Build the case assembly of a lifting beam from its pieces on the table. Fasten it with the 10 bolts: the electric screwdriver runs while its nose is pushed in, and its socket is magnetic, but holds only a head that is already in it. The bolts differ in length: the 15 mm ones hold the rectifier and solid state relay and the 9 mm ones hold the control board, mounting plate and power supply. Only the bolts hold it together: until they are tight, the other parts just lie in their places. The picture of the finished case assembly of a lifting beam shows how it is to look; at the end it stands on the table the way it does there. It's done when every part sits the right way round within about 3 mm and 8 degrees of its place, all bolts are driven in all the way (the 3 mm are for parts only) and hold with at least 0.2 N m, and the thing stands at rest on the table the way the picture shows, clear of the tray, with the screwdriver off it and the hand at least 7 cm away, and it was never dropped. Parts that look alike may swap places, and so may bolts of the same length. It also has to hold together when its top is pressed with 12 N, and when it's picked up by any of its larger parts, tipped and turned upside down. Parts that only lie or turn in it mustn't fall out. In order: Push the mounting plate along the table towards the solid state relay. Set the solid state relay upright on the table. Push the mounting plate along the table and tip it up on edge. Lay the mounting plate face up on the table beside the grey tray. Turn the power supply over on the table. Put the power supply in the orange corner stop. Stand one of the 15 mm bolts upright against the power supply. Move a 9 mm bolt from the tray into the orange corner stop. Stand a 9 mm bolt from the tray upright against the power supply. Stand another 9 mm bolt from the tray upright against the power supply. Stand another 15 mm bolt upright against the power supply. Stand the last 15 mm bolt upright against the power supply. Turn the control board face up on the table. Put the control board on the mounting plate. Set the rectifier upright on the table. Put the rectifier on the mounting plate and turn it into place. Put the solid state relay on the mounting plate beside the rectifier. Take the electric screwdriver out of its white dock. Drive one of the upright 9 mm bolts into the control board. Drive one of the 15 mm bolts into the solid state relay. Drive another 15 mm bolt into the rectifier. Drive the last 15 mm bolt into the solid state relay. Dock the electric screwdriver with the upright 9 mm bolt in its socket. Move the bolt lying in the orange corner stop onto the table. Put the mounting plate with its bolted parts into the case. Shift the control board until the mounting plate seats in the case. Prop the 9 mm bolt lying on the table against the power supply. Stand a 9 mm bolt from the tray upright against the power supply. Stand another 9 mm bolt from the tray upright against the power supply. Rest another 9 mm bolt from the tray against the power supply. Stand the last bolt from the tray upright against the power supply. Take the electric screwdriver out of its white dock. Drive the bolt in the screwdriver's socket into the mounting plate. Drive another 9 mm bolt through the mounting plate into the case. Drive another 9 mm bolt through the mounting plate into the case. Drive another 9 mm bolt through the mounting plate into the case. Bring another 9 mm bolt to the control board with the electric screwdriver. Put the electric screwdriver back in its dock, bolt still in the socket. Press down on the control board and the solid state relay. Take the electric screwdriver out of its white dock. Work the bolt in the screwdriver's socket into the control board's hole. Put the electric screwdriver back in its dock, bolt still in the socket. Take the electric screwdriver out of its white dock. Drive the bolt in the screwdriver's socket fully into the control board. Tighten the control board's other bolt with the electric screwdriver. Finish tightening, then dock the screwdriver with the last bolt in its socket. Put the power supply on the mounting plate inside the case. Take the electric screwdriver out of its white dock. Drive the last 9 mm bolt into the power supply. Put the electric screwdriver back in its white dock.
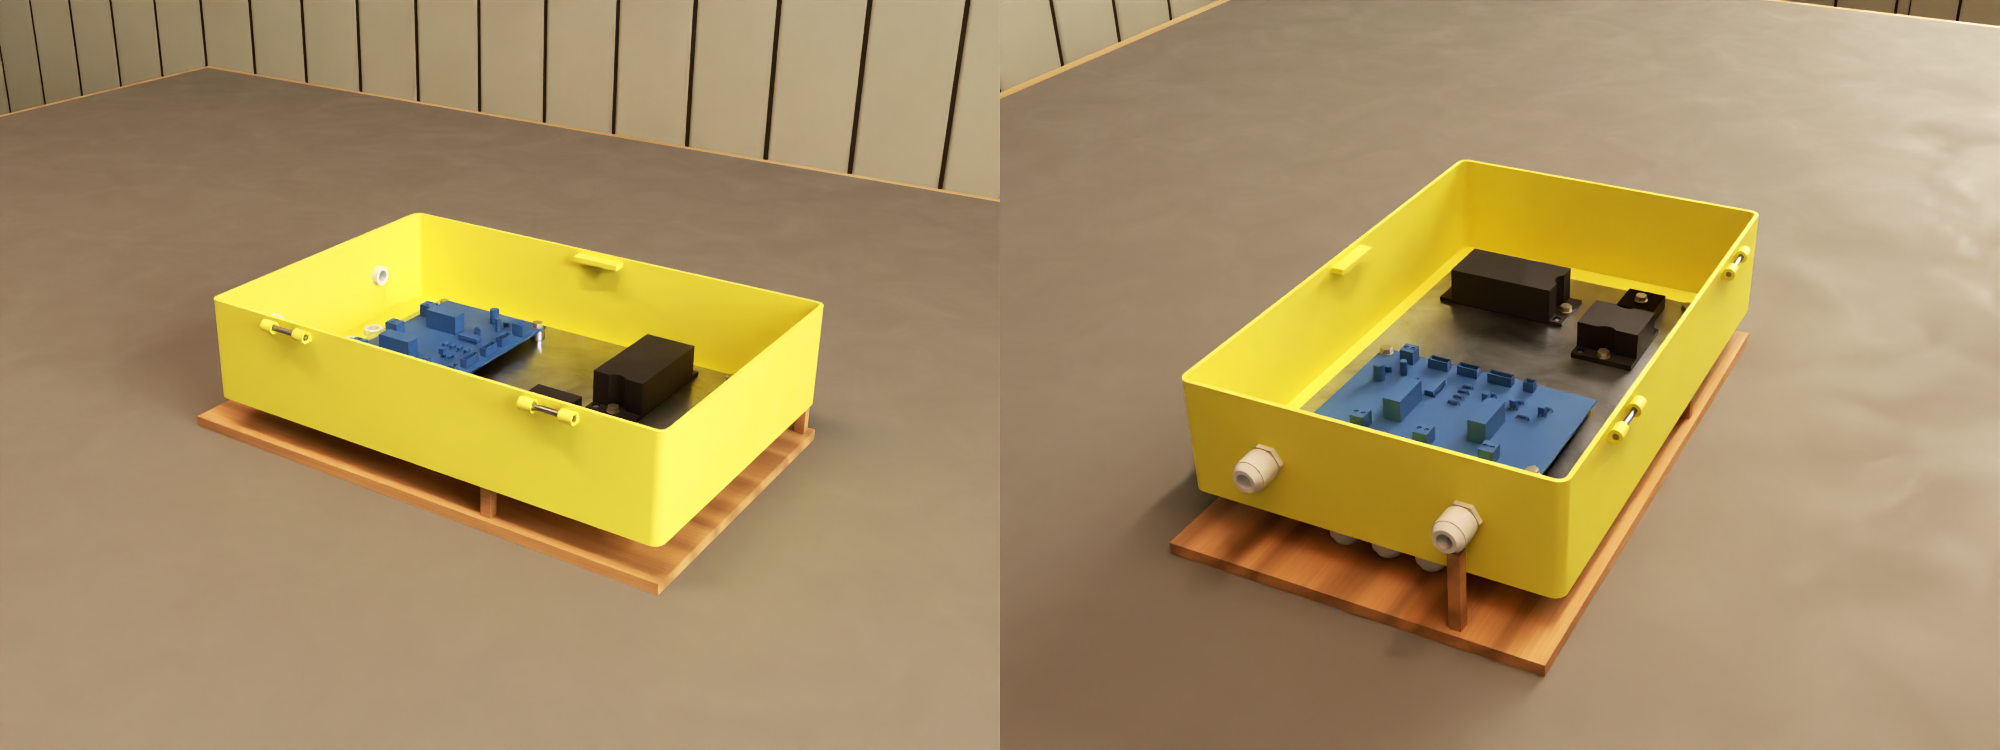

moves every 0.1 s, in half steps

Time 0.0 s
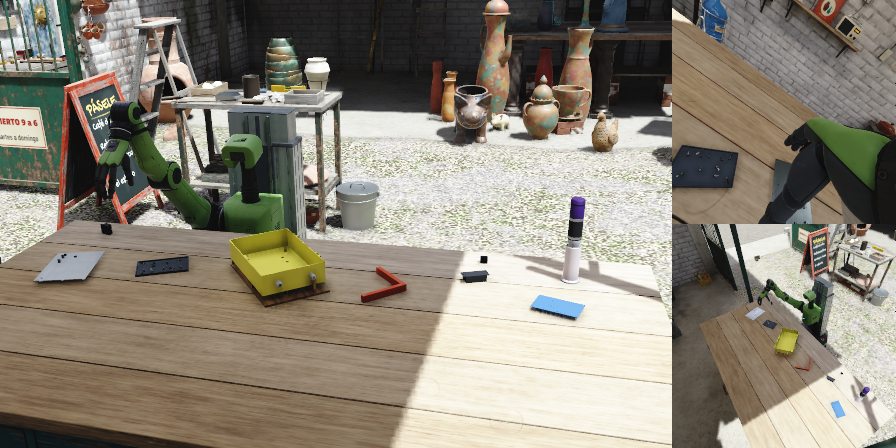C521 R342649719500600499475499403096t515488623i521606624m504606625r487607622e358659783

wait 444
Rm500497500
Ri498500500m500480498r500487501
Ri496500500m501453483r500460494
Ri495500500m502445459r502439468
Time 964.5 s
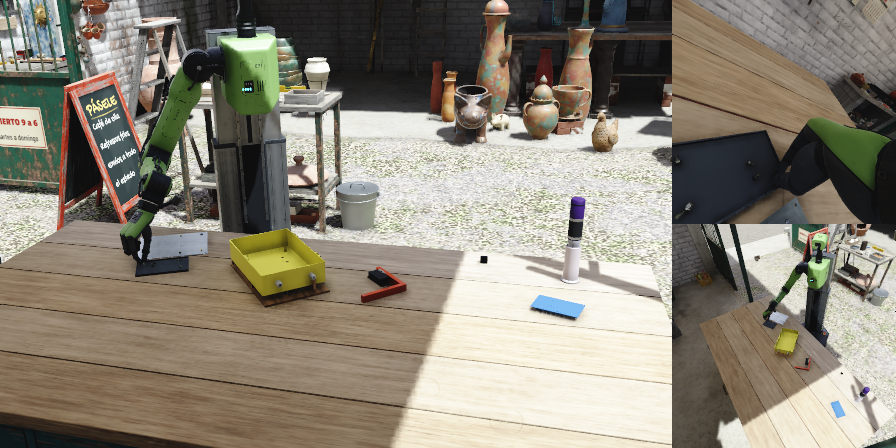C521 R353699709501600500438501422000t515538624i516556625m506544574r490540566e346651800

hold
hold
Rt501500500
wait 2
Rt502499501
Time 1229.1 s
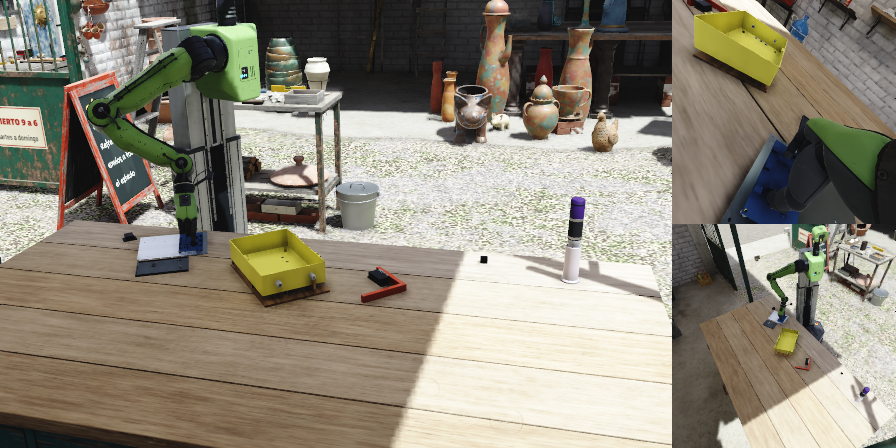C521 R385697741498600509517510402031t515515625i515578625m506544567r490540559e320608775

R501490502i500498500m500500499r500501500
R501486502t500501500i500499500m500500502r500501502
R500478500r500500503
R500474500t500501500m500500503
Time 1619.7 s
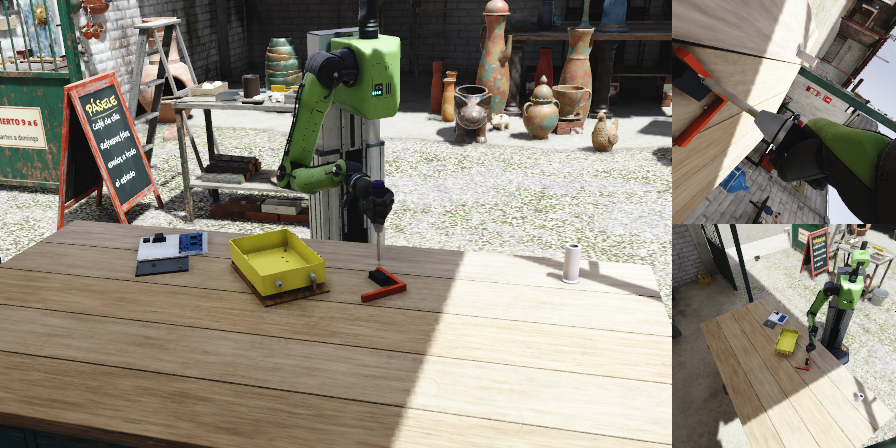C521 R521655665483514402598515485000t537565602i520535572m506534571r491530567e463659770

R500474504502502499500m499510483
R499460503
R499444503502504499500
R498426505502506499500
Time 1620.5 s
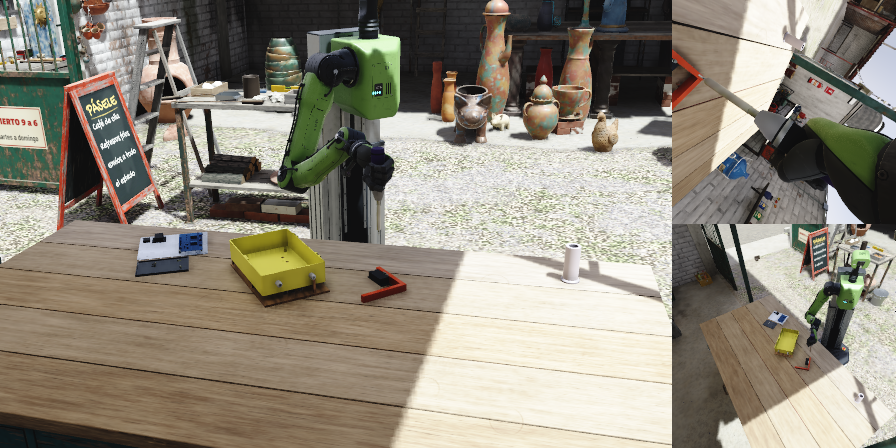C521 R520631665476514404596515478000t537565602i520535572m505534571r491530567e465656758

R499454503502506499500
R499476503
Rm500510483
hold
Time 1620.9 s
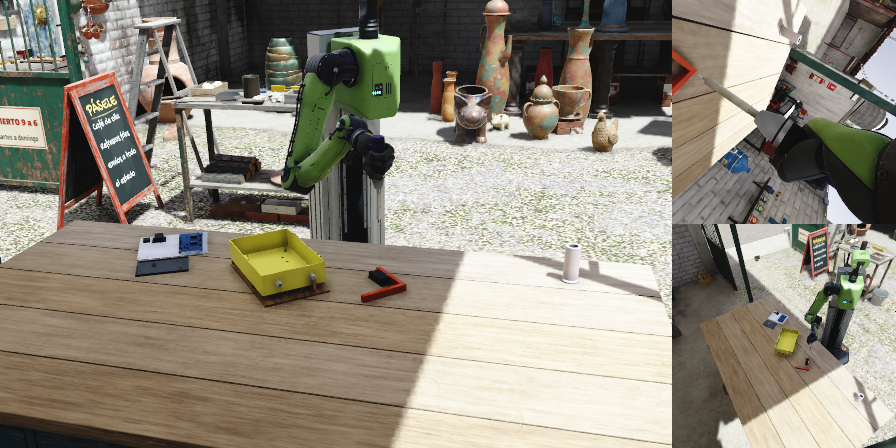C521 R519625665473514405596515475000t537565602i520535572m505534571r491530567e467655754

hold
hold
hold
R499500503 B500500497
R492500502 B500500489
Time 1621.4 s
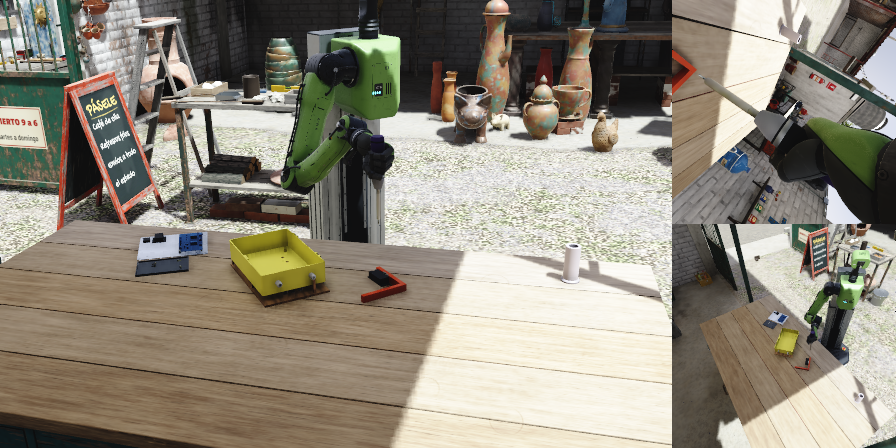C521 R519625665473514405596515475000t537565602i520535572m505534571r491530567e467655754

R477500502502502499500 B500500478
R462500505504506500500 B500500468
R452498507504506500500 B500500459
R452498507504506500500 B500500450
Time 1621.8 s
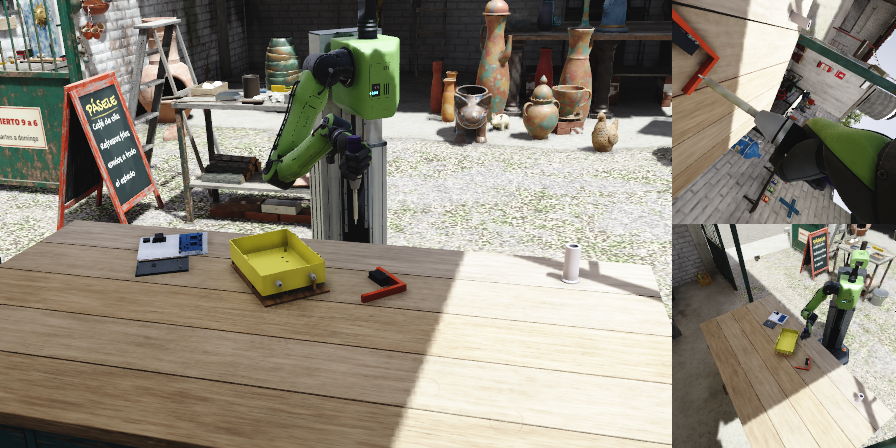C521 R499624666462515409592515464000t537565602i520535572m505534571r491530567e450650758

R454498506504506500500 B500500441
R458496509504508500500t497509495 B500500433
R463496511506508499500m501510484r499512482 B500500428
R468496513506506499500 B500500423
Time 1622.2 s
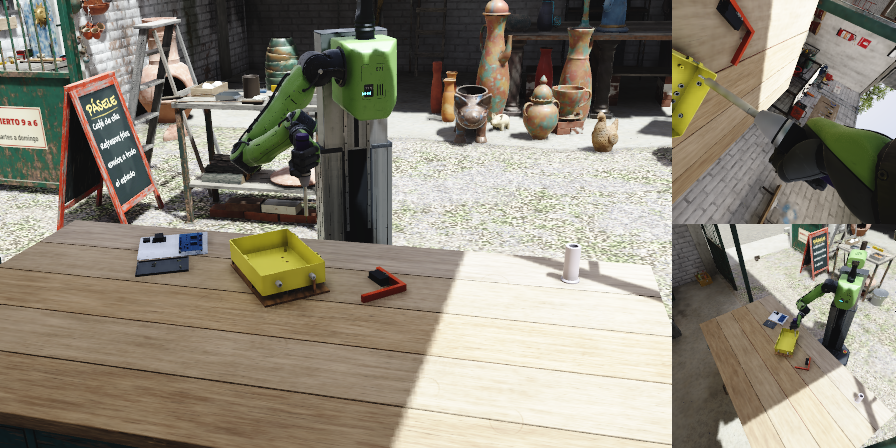C521 R462624675441516421581516444000t537565602i520535572m506534571r491530567e426640772

R476498514504506500500t497509494 B500500419
R482498513504504500500 B500500416
R487498510504502503500 B500500414
R491498509504500505500i501508484m500510484 B500500415
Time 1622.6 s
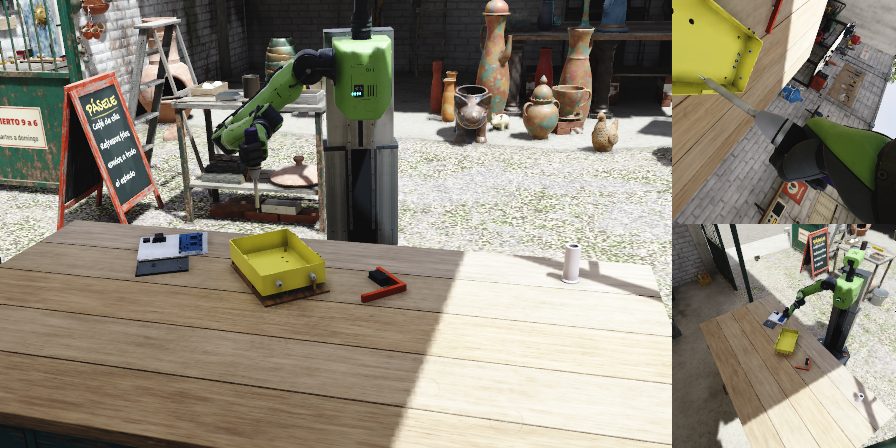C521 R425623695422517439563518425000t537565602i520535572m506534571r491530567e410632798

B500500416
R504502503 B500500419
R510504498499500494500r499513483 B500500422
R514506493498500492500 B500500428
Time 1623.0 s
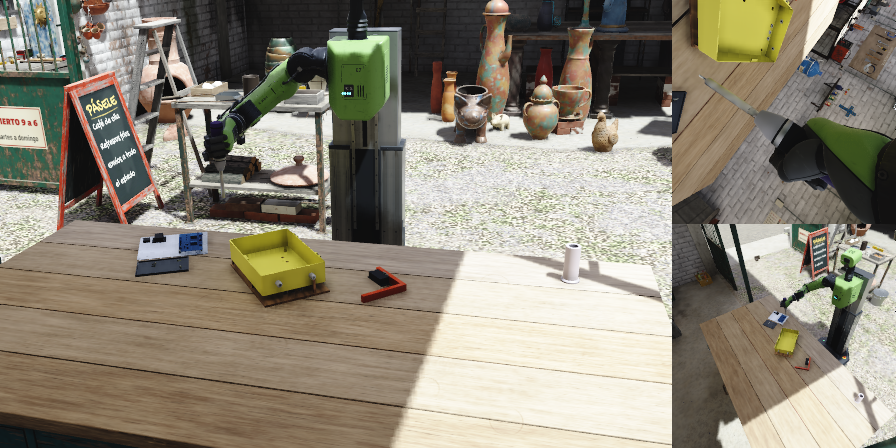C521 R397623720410517459544519412000t536565602i519535572m506534571r491530567e407632824

R516506488498498496500 B500500435
R518504483500494500500 B500500441
R523504478498494501500m499510484 B500500449
R526504475497492499500i502508484 B500500459
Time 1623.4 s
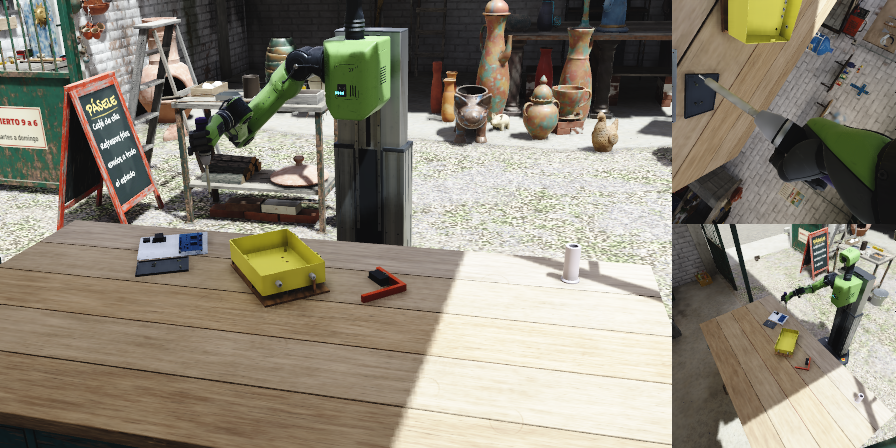C521 R384624739405516472530517406000t536565602i519535572m506534571r491530567e415640839

R528506467498492501500 B500500469
R530506461498492501500 B500500478
R531506459498492501500 B500500488
R534504460500492500500
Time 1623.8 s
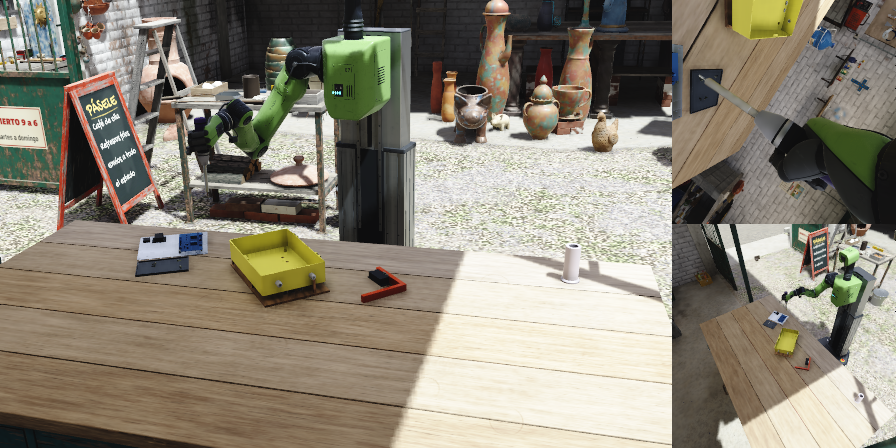C521 R384624741405515474529515405000t536565602i519535572m505534571r491530567e426650836

R531504463500492500500
R524502471m500510484
R515502484499496498500
hold
